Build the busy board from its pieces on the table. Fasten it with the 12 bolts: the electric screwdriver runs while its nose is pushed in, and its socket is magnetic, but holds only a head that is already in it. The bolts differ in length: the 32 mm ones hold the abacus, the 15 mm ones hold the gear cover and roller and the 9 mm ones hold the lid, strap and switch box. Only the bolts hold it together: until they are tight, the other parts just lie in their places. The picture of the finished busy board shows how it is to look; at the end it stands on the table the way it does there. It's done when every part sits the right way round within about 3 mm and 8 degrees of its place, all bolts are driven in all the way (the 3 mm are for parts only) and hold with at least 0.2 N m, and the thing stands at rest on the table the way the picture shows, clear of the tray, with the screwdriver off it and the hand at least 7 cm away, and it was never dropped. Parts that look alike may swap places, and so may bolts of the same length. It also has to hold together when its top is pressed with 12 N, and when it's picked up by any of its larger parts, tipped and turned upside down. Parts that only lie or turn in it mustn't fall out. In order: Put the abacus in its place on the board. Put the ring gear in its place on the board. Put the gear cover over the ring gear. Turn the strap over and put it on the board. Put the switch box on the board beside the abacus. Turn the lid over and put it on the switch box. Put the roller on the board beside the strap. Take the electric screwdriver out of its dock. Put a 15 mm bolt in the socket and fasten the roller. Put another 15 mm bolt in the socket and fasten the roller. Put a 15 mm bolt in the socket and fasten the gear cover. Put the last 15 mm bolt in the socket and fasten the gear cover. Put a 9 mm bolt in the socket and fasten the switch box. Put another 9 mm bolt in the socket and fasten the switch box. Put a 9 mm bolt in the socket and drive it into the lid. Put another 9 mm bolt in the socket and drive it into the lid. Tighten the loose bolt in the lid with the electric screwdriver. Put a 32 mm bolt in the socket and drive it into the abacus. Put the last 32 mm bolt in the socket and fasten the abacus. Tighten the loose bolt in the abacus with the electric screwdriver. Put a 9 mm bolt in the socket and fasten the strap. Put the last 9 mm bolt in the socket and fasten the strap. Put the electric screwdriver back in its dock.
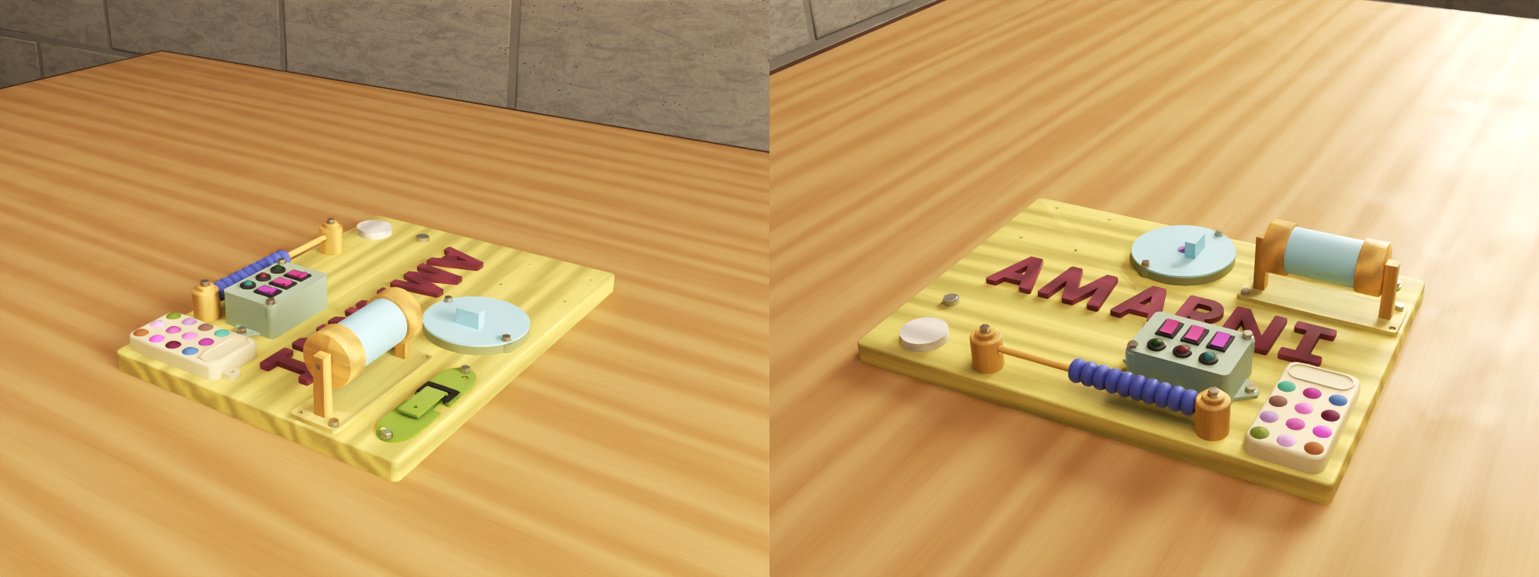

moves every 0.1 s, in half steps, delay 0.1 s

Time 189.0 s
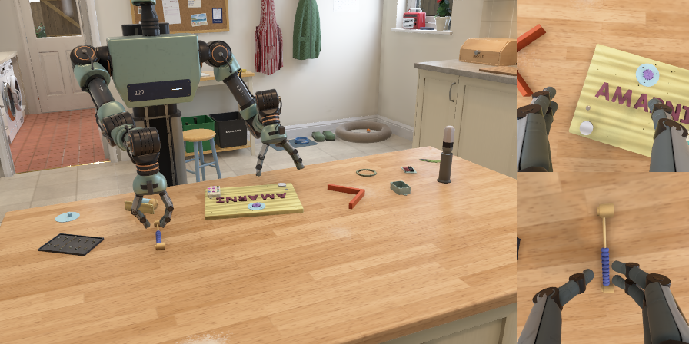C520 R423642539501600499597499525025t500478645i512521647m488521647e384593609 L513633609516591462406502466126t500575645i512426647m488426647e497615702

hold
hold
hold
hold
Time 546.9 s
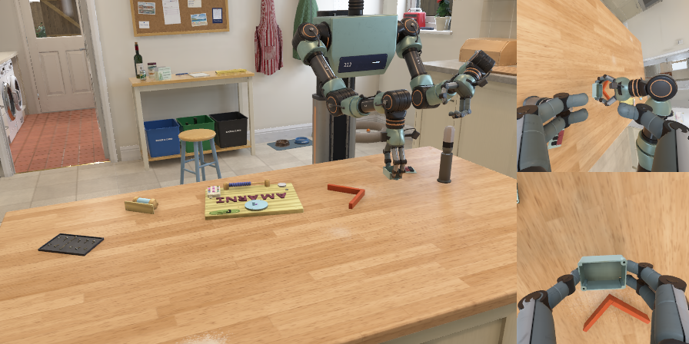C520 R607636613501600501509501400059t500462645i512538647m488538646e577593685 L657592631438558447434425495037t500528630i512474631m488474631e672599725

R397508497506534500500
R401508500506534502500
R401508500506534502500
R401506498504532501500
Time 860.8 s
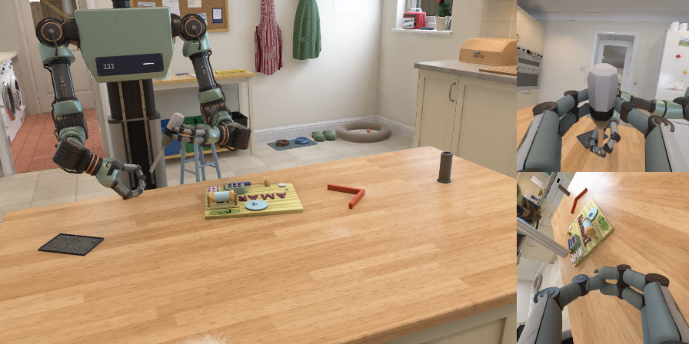C520 R408630570577558527480562424000t500495628i512503630m488503630e337595630 L432590580418473449449492586027t500521644i512477646m488477646e454598684

L485514494482524491500
L485516496489516495500
L484514498495510497500m500526490
hold
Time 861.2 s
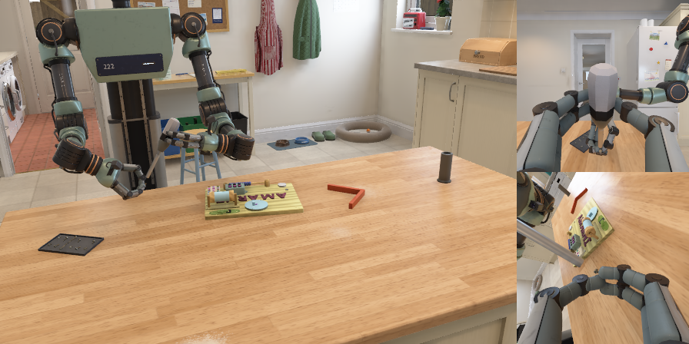C520 R408630569577558527480562424000t500495628i512503630m488503630e337595630 L429593579410472467464506593027t500521644i512477646m488477646e454595670

L498498501
hold
hold
hold
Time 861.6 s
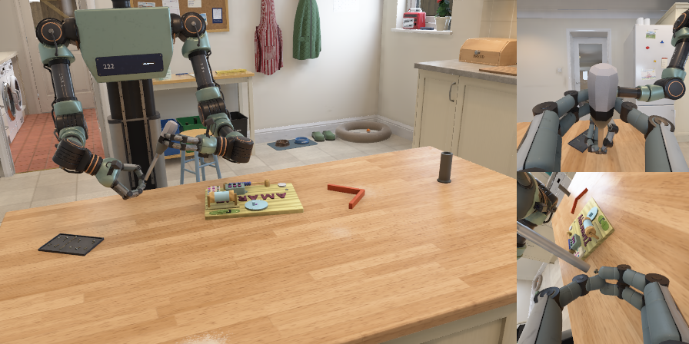C520 R408630570577558527480562424000t500495628i512503630m488503630e337595630 L428595579409473469466507594027t500521644i512477646m488477646e454595669

hold
hold
hold
hold
hold
hold
hold
hold
hold
hold
hold
hold
hold
hold
hold
hold
hold
hold
hold
hold
hold
hold
hold
hold
Lt500470486
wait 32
Lt500469485i500526490
L499498502
L501500502
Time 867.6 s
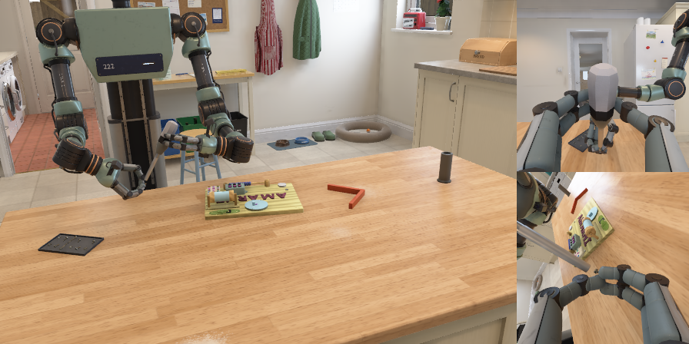C520 R408630570577558527480562424000t500495628i512503630m488503630e337595630 L428595579409473469466507594027t500521644i512477646m488477646e454595669

L503500503
R498496501 L501500502
L499500504
L499500504
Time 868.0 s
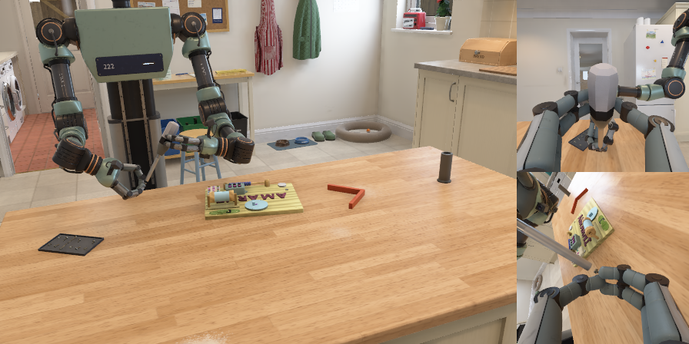C520 R408630570577558527480562424000t500495628i512503630m488503630e337595630 L429596579409473469466507594027t500521644i512477646m488477646e454594669

L498500501
L496500501
L496502501
L496502501
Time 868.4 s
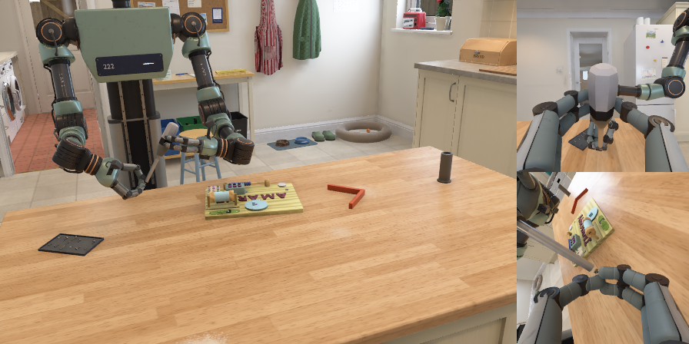C520 R408630570577558527480562424000t500495628i512503630m488503630e337595630 L429596579409473469466507594027t500521644i512477646m488477646e454594668

L496500501
L498500501
L498500501
L496500501
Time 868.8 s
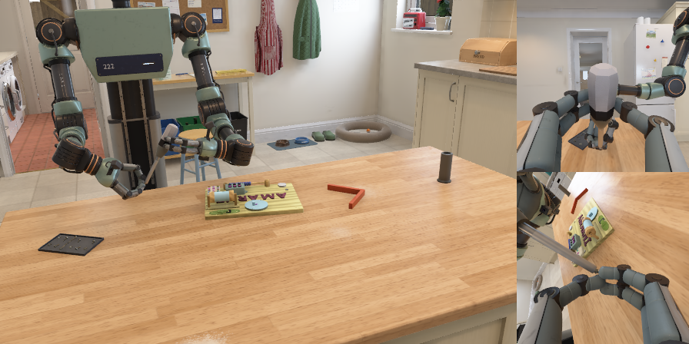C520 R408630570577558527480562424000t500495628i512503630m488503630e337595630 L428597579409473469466507594027t500521644i512477646m488477646e454594668

Rm500498499 L496500501
Rt500503499 L496500501
hold
L498500501
